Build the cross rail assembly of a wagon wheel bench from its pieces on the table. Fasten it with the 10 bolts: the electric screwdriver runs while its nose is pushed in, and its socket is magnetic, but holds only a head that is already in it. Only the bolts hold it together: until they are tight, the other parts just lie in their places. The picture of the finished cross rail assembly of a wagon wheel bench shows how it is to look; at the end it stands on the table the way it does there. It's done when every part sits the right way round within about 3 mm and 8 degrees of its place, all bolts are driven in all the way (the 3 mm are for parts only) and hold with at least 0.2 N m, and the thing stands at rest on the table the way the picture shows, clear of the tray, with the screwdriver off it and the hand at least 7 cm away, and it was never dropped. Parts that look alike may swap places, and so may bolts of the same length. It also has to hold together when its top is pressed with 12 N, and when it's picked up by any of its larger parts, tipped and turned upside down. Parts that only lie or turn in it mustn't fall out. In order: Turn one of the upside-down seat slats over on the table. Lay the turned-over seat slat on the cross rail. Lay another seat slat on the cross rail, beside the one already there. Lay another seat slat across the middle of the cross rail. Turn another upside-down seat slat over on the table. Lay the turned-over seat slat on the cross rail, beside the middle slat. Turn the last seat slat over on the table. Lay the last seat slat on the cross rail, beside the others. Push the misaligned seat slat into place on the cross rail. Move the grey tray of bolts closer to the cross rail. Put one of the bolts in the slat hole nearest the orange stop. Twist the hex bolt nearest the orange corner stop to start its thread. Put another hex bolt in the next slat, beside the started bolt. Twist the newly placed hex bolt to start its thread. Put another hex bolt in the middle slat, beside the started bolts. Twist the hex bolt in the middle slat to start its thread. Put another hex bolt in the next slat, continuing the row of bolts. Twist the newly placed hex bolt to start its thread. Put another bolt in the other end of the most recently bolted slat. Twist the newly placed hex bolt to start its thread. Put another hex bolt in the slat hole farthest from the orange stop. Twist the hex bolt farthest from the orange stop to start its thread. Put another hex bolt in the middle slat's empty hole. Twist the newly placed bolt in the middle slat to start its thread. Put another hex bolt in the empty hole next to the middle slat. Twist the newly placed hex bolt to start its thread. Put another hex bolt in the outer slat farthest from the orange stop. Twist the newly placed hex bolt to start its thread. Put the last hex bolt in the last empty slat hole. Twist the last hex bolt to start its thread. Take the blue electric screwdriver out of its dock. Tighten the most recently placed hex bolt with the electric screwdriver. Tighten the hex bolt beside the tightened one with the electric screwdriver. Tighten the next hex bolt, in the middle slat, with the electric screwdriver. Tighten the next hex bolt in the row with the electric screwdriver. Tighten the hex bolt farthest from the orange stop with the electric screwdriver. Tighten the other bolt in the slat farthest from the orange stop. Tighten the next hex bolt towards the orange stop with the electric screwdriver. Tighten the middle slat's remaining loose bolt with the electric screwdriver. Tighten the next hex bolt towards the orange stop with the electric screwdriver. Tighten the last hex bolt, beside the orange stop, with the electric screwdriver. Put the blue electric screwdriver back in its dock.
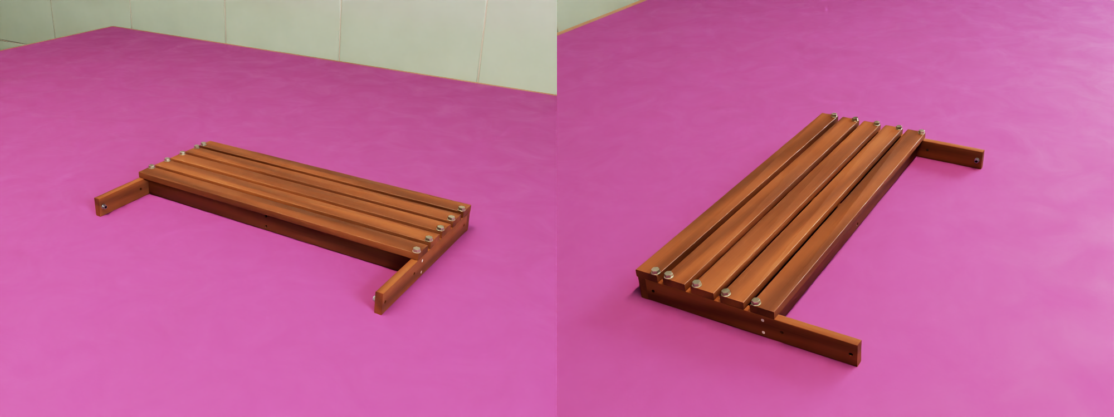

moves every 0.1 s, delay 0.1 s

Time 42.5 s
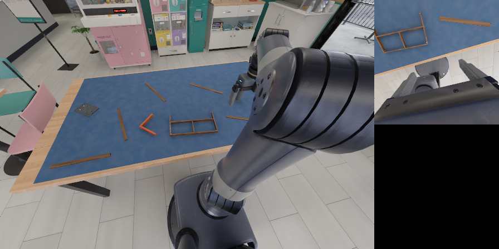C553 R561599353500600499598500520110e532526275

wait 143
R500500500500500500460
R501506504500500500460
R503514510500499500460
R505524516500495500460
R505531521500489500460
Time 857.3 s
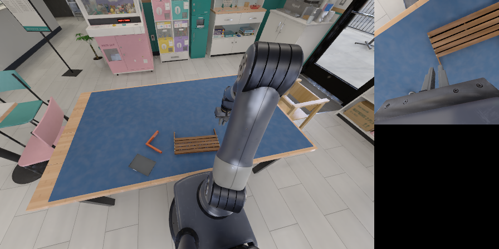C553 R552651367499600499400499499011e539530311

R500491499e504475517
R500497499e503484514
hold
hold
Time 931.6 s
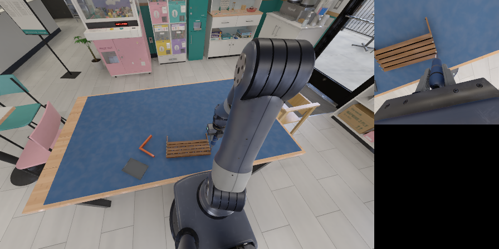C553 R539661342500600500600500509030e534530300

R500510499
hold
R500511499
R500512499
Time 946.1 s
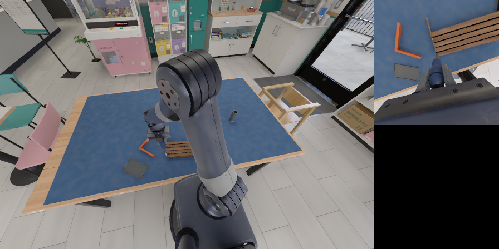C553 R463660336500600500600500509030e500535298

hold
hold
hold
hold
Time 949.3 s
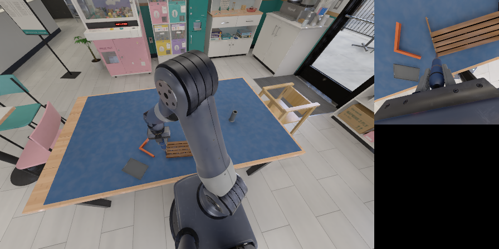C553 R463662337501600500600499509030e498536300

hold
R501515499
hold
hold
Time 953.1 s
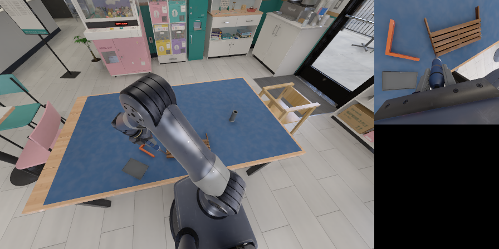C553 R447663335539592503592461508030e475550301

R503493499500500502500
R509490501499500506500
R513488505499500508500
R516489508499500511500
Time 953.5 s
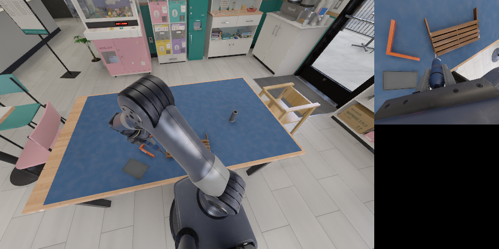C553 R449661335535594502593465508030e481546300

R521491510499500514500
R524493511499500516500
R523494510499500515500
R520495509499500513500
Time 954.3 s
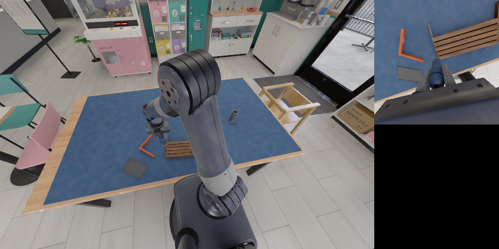C553 R463657342500600500600500509030e500535300

hold
hold
hold
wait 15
R501500500
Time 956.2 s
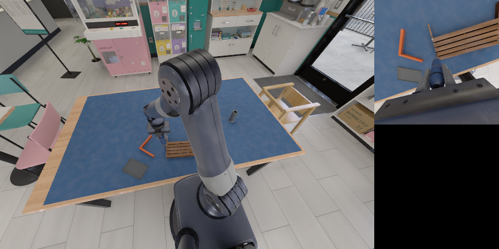C553 R463658342501600500600499509030e500535300

R500502500
R500502500
R501501500
R501502500
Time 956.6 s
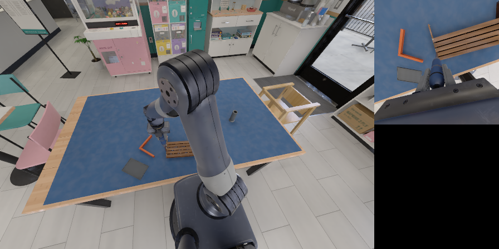C553 R463659342501600500600499509030e499536301

R501503500
R501504499
R501505499
R501505499
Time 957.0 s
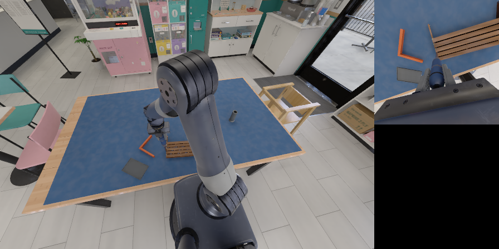C553 R462660342501600500600499509030e499536302

hold
hold
R501503499
hold
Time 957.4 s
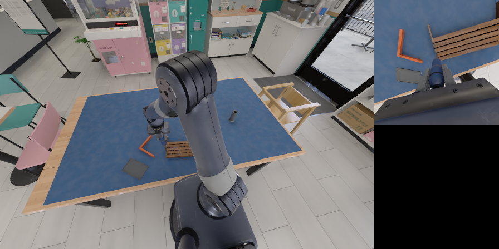C553 R462660342501600500600499509030e499537302

hold
hold
hold
hold
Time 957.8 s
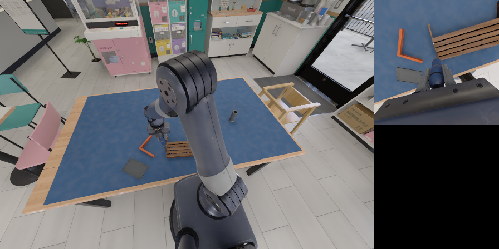C553 R462660342501600500600499509030e499537302

hold
hold
hold
hold
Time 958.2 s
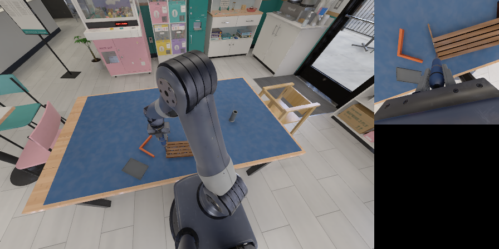C553 R462660342501600500600499509030e499537302

hold
hold
hold
hold
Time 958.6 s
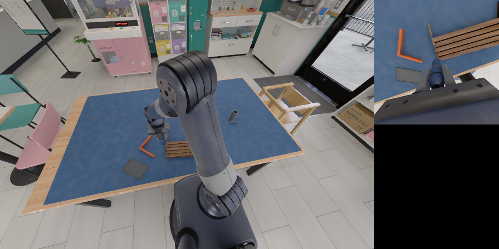C553 R462660342501600500600499509030e499537302

R502503499
R502504499
R502504499
hold
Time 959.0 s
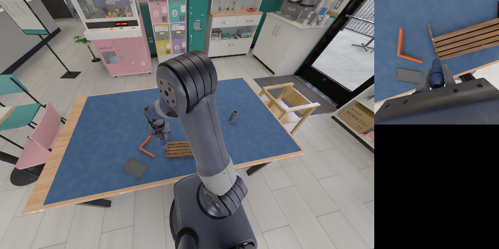C553 R463661342500600500600500509030e499537302

hold
R501504500
hold
hold
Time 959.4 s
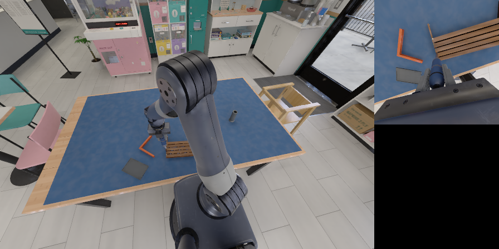C553 R463661342501600500600499509030e498537302

R502504499
hold
R501504499
R501505500
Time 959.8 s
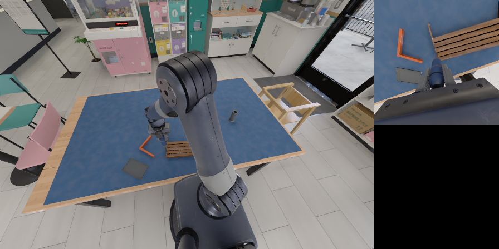C553 R463661342500600500600500509030e498537302

hold
hold
R501505499
R501506499
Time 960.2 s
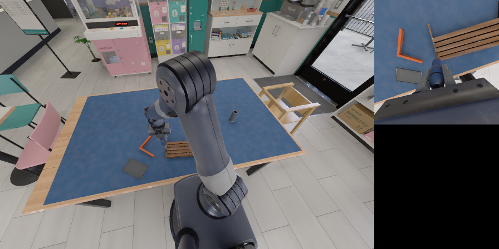C553 R463661342501600500600499509030e498537302

hold
hold
hold
R501507500
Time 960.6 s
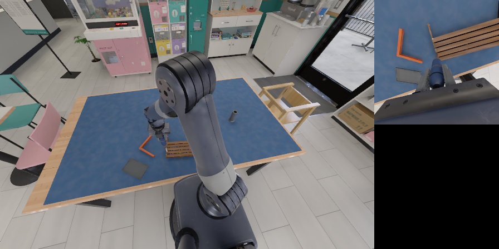C553 R463661342501600500600499509030e498537303

hold
hold
R502507499
R502508499
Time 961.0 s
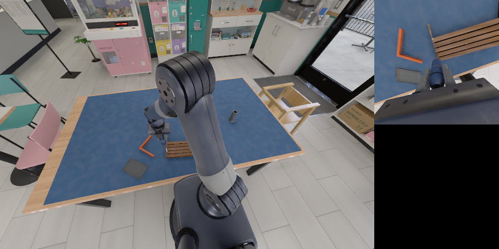C553 R462661343501600500600499509030e498537303

hold
hold
R501508500
R501509499
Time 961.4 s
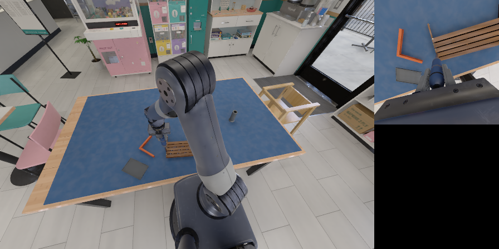C553 R463662343501600500600499509030e498537303

hold
hold
hold
hold
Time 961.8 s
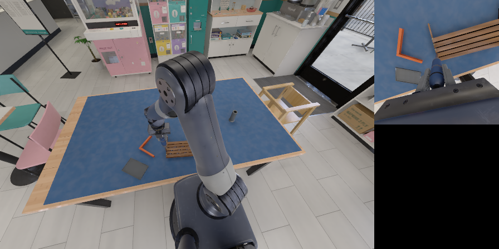C553 R462662342501600500600499509030e498537303

hold
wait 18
R501505500
R501500500
R498498499500500499500
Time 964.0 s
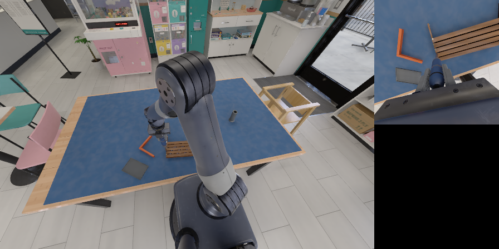C553 R462661343501600500600499509030e498537302

R494499499500500496500
R489502498501500492500
R485502498501500490500
R481504498501500487500
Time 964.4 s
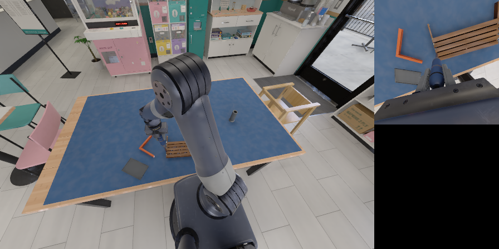C553 R459661342510599501599490509030e492540302

R480505498501500486500
R480506497501500486500
R482506497501500487500
R485505498501500490500
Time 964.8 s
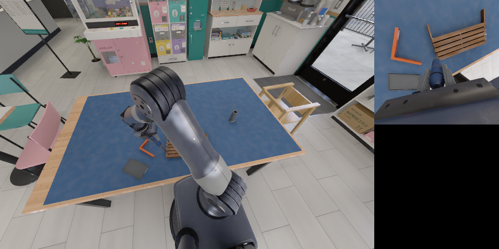C553 R450662341532595502594468508030e479549304

R490502499501500493500
R497497499
R503492500500499503500
R509489502500499507500
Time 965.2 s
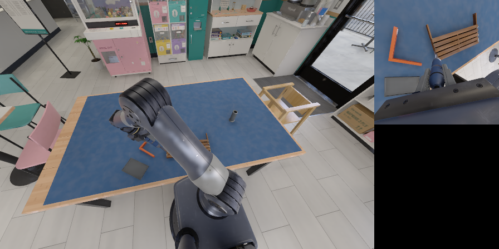C553 R447663341540592503591460508030e476551304

R513488504499500509500
R517489507499501511500
R521491510499500514500
R523493510499500516500
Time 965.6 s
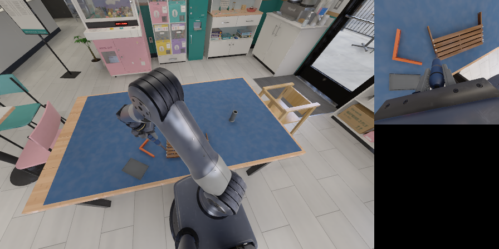C553 R452659343525597502596475508030e488543303

R523495510499500516500
R520496508499500513500
R514497506499500509500
R508499504500500504500
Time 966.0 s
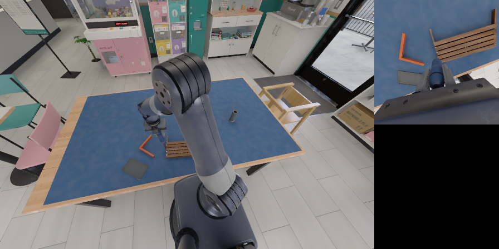C553 R461657347503600500600497509030e499537303

R504501502
hold
R501500499500500501500
hold
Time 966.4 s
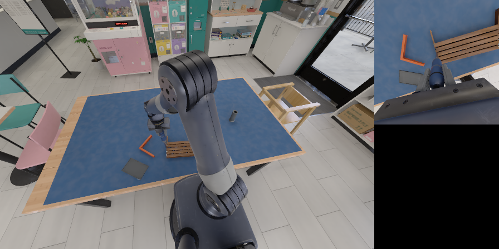C553 R462658348501600500600499509030e499537304

hold
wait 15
R502500499
R503501499
R502501499
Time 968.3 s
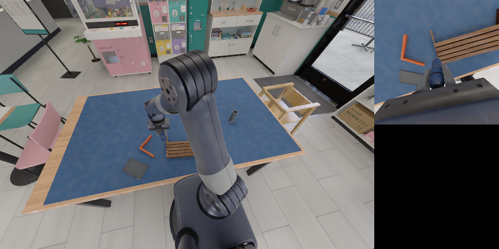C553 R462658348500600500600500509030e499537304

R501501500
R501503500
R501504500
R501505500
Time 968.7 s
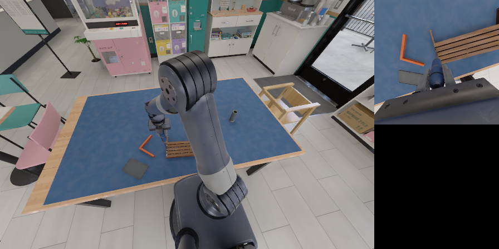C553 R462659348500600500600500509030e499538304

R501505499
hold
hold
R501503499
